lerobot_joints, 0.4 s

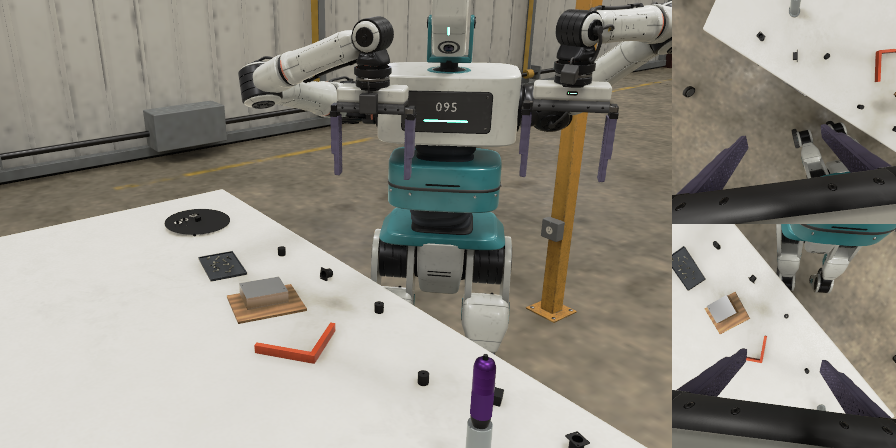R joints 107 31 -75 96 -71 111 -105, 421 -131 364, -1 0 -100, 8 100 0, 128. L joints -35 139 56 99 129 -91 42, 417 227 375, 0 0 -100, -8 -100 0, 128. Torso joints 355. Base. Camera 1642 38 751, -91 -18 -38, -19 98 -2
{"right_j1.pos": 107.5, "right_j2.pos": 31.3, "right_j3.pos": -75.2, "right_j4.pos": 96.1, "right_j5.pos": -71.2, "right_j6.pos": 111.3, "right_j7.pos": -104.9, "right_grip.pos": 100, "left_j1.pos": -34.5, "left_j2.pos": 139.1, "left_j3.pos": 55.5, "left_j4.pos": 99.4, "left_j5.pos": 129.4, "left_j6.pos": -91.1, "left_j7.pos": 41.6, "left_grip.pos": 100, "t1.pos": 355.1, "forward.pos": 0.0, "left.pos": 0.0, "turn_left.pos": 0.0}

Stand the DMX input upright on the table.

{"right_j1.pos": 108.6, "right_j2.pos": 34.9, "right_j3.pos": -76.1, "right_j4.pos": 98.5, "right_j5.pos": -69.8, "right_j6.pos": 111.0, "right_j7.pos": -103.6, "right_grip.pos": 100, "left_j1.pos": -36.3, "left_j2.pos": 142.6, "left_j3.pos": 56.7, "left_j4.pos": 96.6, "left_j5.pos": 130.4, "left_j6.pos": -90.7, "left_j7.pos": 39.9, "left_grip.pos": 100, "t1.pos": 353.3, "forward.pos": 0.1, "left.pos": 0.0, "turn_left.pos": -12.8}
